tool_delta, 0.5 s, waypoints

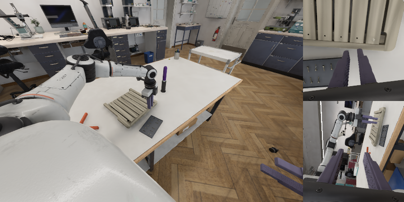R 364 348 91, -79 0 62, 0 100 0, 46. L -9 507 507, 0 100 1, 45 -1 89, 18. Base. Head 38 42. Camera 1328, 0 67 74, 100 0 0

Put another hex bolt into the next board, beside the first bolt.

R500500500500499500500 L464449502499568506500 B500500500 E501500
